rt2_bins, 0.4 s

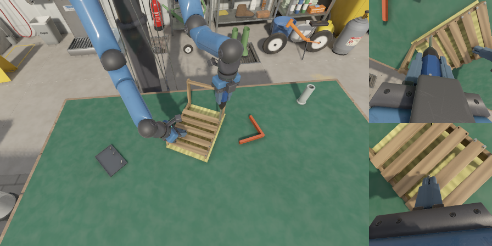R 579 -94 73, 0 65 -76, 100 0 0, 2. L 618 92 234, -1 1 -100, -13 -99 0, 34. Base. Camera 994 -290 802, -52 26 -81, 53 85 -6

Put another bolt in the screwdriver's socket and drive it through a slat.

0 124 124 142 128 128 128 244 116 114 131 118 128 130 192 128 128 128
